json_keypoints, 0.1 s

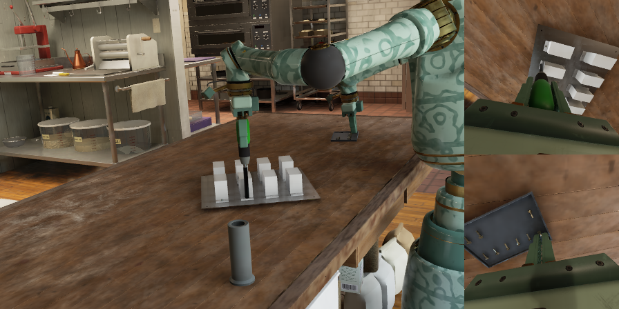R 481 -433 17, -7 -16 -99, 12 -98 15, 4. L 488 405 168, 1 1 -100, 58 -81 -1, 34. Base. Camera -202 1546 476, 52 -82 -25, -85 -52 -7
{"right": {"points": [489.5, -414.1, 135.5, 479.9, -420.9, 15.4, 482.9, -444.6, 19.0]}, "left": {"points": [487.1, 403.6, 288.1, 503.6, 382.9, 168.0, 472.1, 427.0, 168.3]}, "base": [0.0, 0.0, 0.000]}

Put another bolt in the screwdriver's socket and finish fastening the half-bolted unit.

{"right": {"points": [491.3, -415.2, 134.4, 482.7, -418.2, 14.0, 485.9, -444.9, 17.5]}, "left": {"points": [487.4, 403.6, 284.0, 493.8, 395.9, 163.9, 481.8, 413.0, 164.0]}}
